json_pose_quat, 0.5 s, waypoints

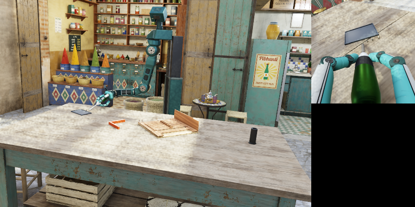R 530 63 57, 72 55 -43, 19 -75 -64, 25, tips 0 -19 151, 19 11 151, -18 11 151. Base. Camera 468 2332 605, -18 -96 -23, -98 17 5
{"arm": {"position": [0.530, 0.063, 0.057], "rotation": [0.352, -0.843, 0.054, -0.403], "gripper": 0.025, "thumb": [0.000, -0.019, 0.151], "index": [0.019, 0.011, 0.151], "middle": [-0.018, 0.011, 0.151]}, "base": [0.000, 0.000, 0.000]}

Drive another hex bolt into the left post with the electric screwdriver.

{"arm": {"position": [0.527, 0.066, 0.066], "rotation": [0.353, -0.845, 0.048, -0.400], "gripper": 0.010, "thumb": [0.001, 0.001, 0.140], "index": [-0.021, -0.001, 0.124], "middle": [0.021, 0.000, 0.125]}}
